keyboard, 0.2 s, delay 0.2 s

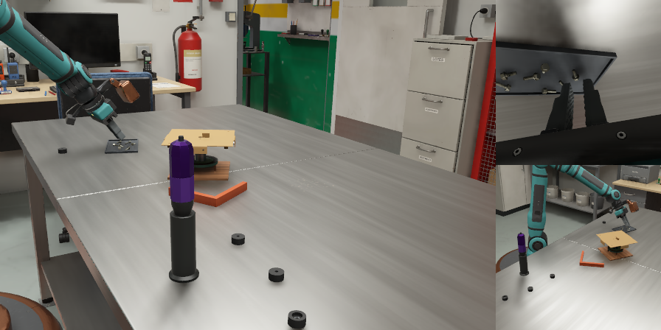R -400 368 1507, 46 82 35, -61 0 79, 14. Base. Camera 398, 1 29 96, 100 -2 0

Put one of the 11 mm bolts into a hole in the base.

> f3
